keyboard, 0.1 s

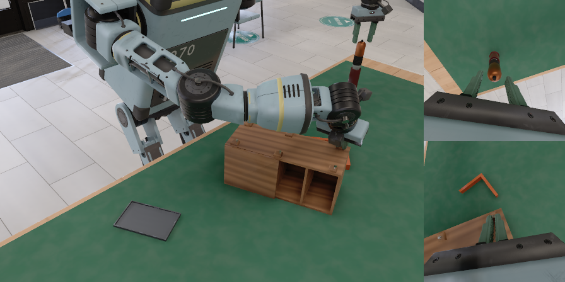R 337 593 824, 28 84 46, 82 4 -57, 6. L 565 534 1416, 0 100 0, -99 0 -15, 49. Base. Camera 752, 0 58 82, 100 1 0

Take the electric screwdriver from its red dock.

R> x6 L> f15 x5
